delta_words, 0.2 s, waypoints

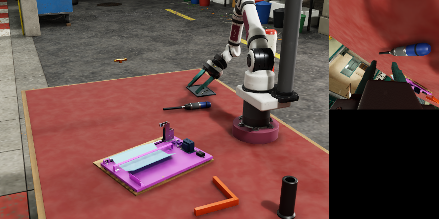R 119 609 1700, -72 58 -38, 67 44 -60, 37. Camera 1456, -1 38 92, 100 2 0

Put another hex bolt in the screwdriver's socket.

R right 4 up 3 away 14 tipaway 10 ccw 12 tipleft 2 close 4
